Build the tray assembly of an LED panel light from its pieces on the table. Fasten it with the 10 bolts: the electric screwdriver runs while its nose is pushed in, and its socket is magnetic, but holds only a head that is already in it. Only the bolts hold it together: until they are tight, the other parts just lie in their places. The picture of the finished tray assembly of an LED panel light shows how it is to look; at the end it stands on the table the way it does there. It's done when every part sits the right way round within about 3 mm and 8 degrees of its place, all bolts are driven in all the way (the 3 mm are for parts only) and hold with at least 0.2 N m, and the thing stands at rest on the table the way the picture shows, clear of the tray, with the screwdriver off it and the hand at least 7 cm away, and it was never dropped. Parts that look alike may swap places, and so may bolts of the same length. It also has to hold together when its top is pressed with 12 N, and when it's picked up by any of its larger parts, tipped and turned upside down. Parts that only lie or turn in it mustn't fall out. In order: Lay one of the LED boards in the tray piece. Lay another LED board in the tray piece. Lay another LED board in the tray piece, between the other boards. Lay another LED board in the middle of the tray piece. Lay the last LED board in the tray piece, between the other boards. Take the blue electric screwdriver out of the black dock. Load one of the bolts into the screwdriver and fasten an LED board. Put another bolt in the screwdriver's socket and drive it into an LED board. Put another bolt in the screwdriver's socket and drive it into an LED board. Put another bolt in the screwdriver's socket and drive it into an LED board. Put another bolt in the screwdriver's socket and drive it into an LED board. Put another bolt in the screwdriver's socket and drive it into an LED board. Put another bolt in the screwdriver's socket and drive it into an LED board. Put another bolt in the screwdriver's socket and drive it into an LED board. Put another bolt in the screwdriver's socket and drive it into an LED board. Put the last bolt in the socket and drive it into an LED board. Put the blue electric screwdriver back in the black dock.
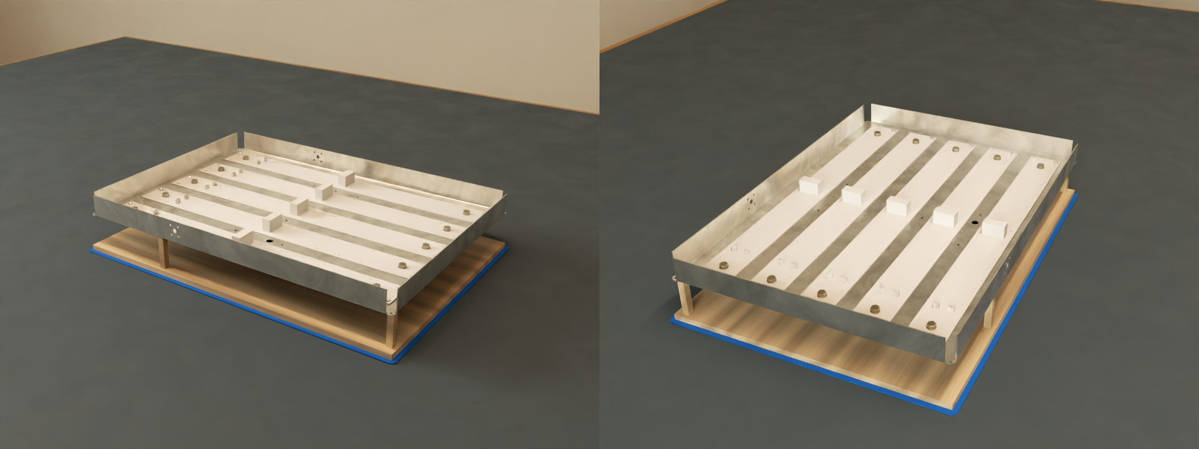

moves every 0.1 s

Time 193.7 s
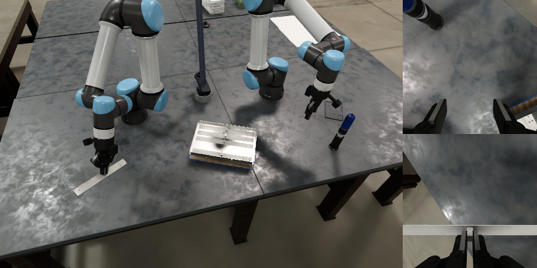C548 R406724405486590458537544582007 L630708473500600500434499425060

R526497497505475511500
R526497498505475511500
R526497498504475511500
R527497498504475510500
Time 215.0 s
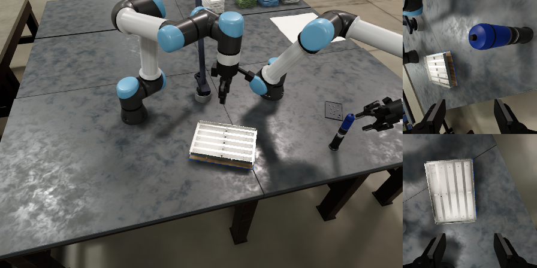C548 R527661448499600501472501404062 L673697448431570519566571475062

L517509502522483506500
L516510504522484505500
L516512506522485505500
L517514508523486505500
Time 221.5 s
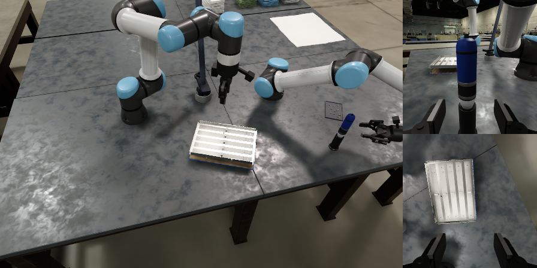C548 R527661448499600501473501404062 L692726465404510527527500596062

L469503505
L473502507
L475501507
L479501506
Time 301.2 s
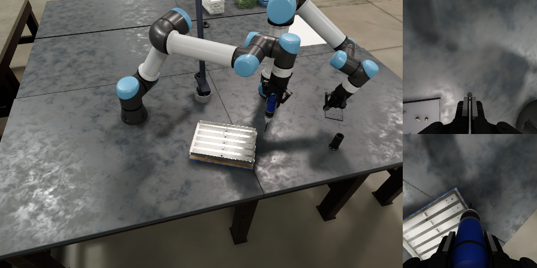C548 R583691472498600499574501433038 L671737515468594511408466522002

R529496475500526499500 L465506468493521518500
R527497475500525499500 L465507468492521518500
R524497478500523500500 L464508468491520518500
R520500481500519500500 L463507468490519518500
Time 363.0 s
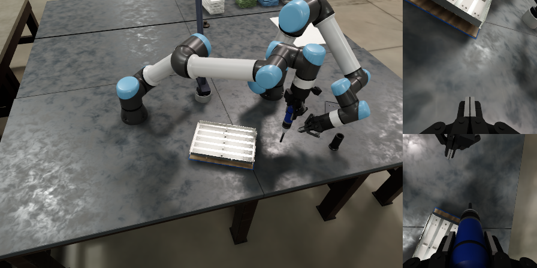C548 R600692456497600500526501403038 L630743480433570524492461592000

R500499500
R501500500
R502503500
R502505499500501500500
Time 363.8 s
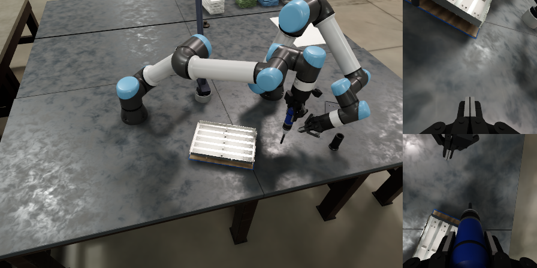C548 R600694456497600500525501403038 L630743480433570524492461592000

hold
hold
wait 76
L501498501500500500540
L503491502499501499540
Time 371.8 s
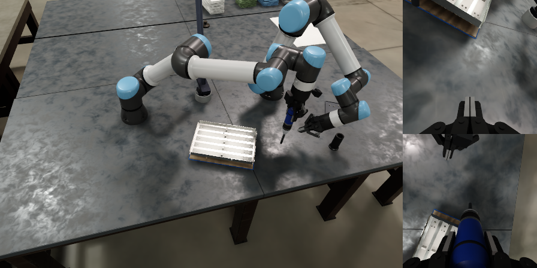C548 R600694456497600500525501403038 L630743480433570524492461592000

L506487504496503499540
L511491508492507497513
L516497512489512495500
L522497515487516494500
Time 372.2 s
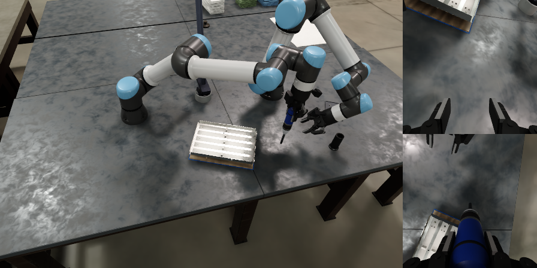C548 R600694456497600500525501403038 L635739484439576522501472596050

L526497518485519493500
L527497519485521492500
L528497519486523491500
L528497520487524491500
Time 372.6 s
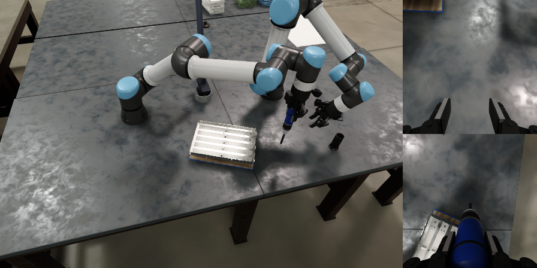C548 R600694456497600500525501403038 L647738492454586521529493596050

L528498520488524491500
L528498520489525491500
L527497520490525491500
L525497517492522491500
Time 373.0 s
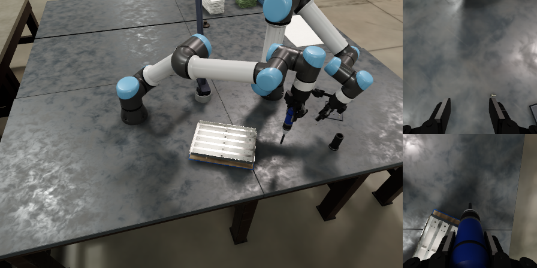C548 R600694456497600500525501403038 L659737500472594518561503579050

L521498514495518492500
L515499510497514494500
L511499507498510495500
L508499505499507497500
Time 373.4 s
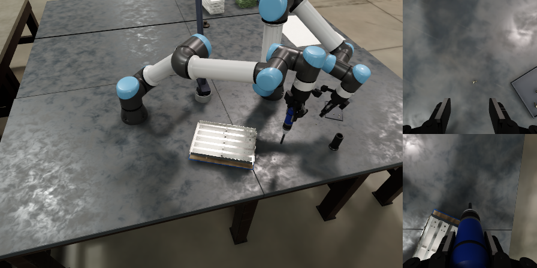C548 R600694456497600500525501403038 L666736505485597516577502564050

L506499503499504498500
hold
L500500500500501499500
hold
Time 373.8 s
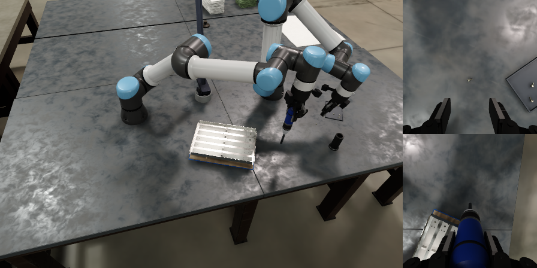C548 R600694456497600500525501403038 L668736506487598516580501560050

L500500500
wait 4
L500500500500500500460
L500501500500497500460
L500501501500494499460
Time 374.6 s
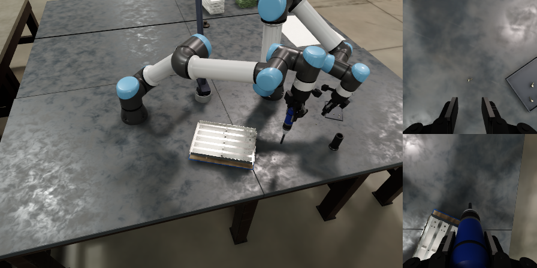C548 R600694456497600500525501403038 L668736506487598516579500562017

L500502501501489497500
L500502502501484496500
L500503502501480495500
L499504502500476494500
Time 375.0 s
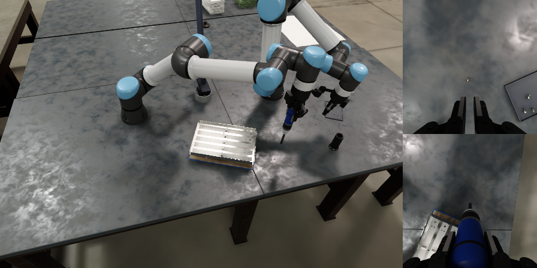C548 R600694456497600500525501403038 L668737506489598514563496578007

L499505503500474494500
L499504504501474495500
L500503503501474495500
L499504503500473494500
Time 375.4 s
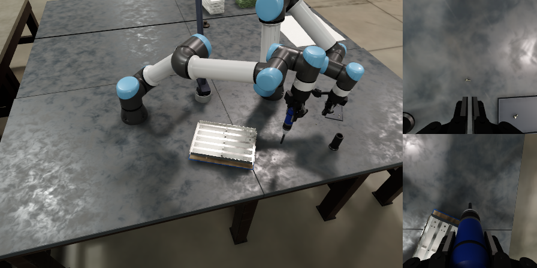C548 R600694456497600500525501403038 L667739508492599512527491596005

L499504503499473494500
L499504503499474495500
L500504503500474496500
L500504503499474496500
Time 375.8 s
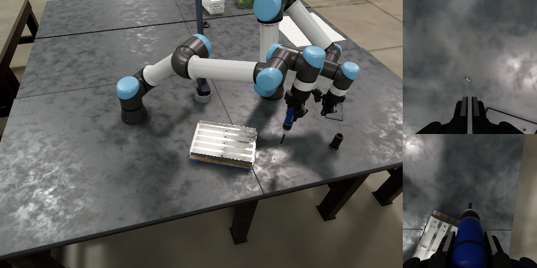C548 R600694456497600500525501403038 L667741509495600508486491599005

L499504503499474496500
L499504503499473496500
L499505503499473496500
L499504502498474496500
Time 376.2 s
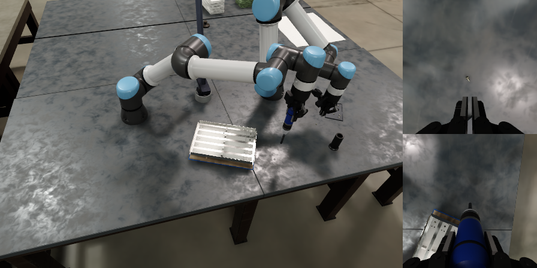C548 R600694456497600500525501403038 L667743510498600506452494588005

L499504503498475496500
L499504504498476497500
L500510503499480498500
L499517502499486498500
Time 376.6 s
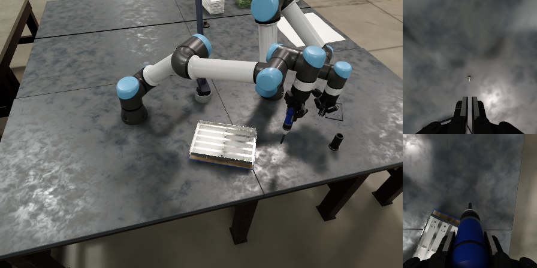C548 R600694456497600500525501403038 L667746512501600503421499562005

L499519501499492499500
L500516501
L501512501
L500508500
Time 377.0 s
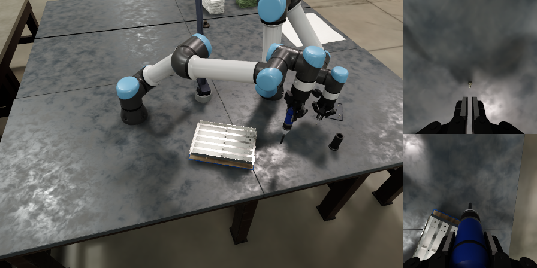C548 R600694456497600500525501403038 L667752512501600502417500556005

L500504500
L501501500
hold
L500500500
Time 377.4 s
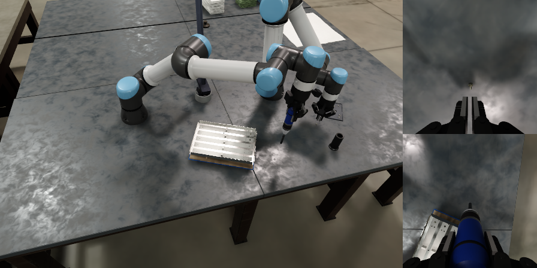C548 R600694456497600500525501403038 L667754512502600502417500556005

hold
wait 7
L500503500
L499509499
L498512499
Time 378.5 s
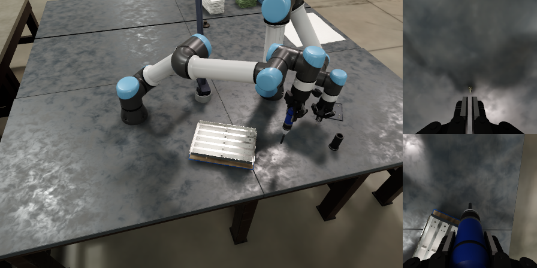C548 R600694456497600500525501403038 L666756512502600502417500556005

L499511500
L499509500
L499506500
L500504500
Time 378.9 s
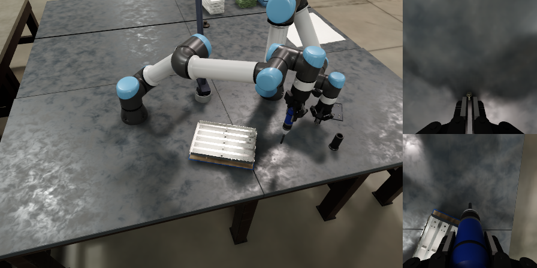C548 R600694456497600500525501403038 L666760512502600502417500556005

L500503499
hold
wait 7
L499502499
L499501498
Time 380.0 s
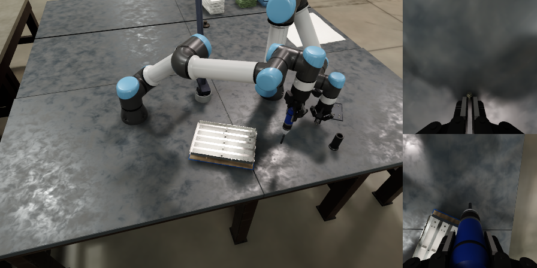C548 R600694456497600500525501403038 L666760512502600502417500556005

hold
L499501499500500500494
hold
hold
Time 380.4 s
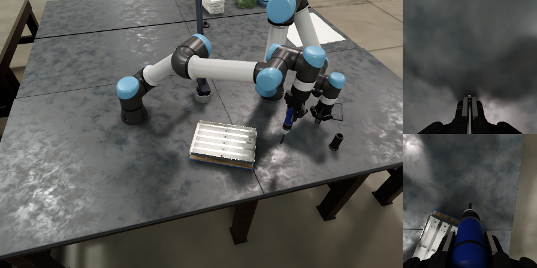C548 R600694456497600500525501403038 L666760511502600502417500556002

hold
L500497500
L500490500
L500484500
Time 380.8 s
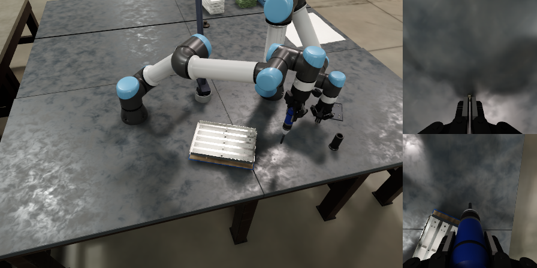C548 R600694456497600500525501403038 L666758511502600502417500556002

L500483500
L500487500
L500493500
hold
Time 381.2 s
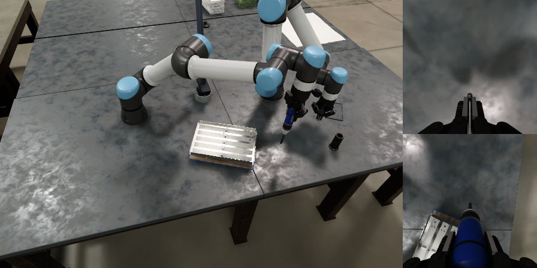C548 R600694456497600500525501403038 L666752511502600502417500556002

hold
hold
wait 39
L501497500
L501490500
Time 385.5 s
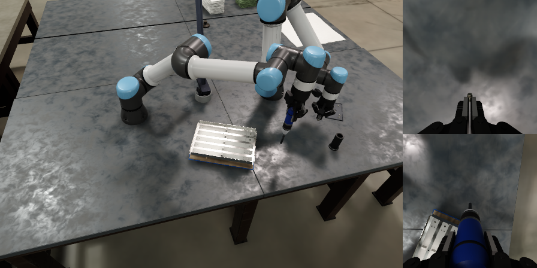C548 R600694456497600500525501403038 L666751511502600502417500556002

L499481500
L496472498501501501500
L490468492501505505500
L481472483502511512500
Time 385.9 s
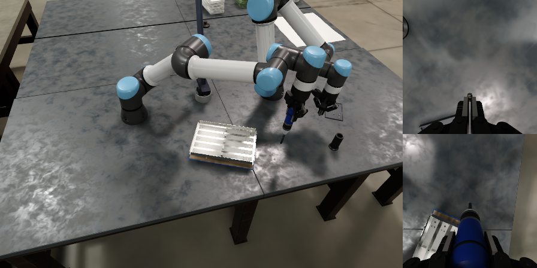C548 R600694456497600500525501403038 L663739509498600503420496560002

L473482476503515517500
L469496472503517520500
R500499500 L468506470501518521500
L468508470499517522500
